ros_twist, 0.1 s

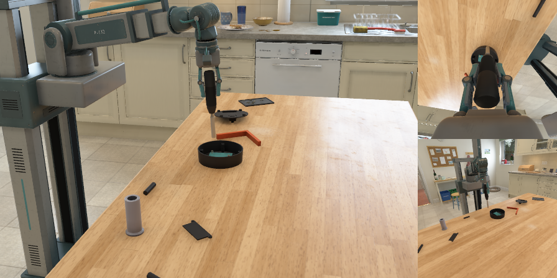R 585 -132 280, 5 5 -100, -96 -28 -6, 33. Base. Camera 947 -1537 674, -24 90 -36, 97 25 -2

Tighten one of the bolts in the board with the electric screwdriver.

twist: {linear: {x: 0.044, y: 0.163, z: -0.091}, angular: {x: 0.00, y: 0.00, z: 0.00}}
gripper: {position: 0.023}
cmd_vel: {linear: {x: 0.000, y: 0.000}, angular: {z: 0.00}}
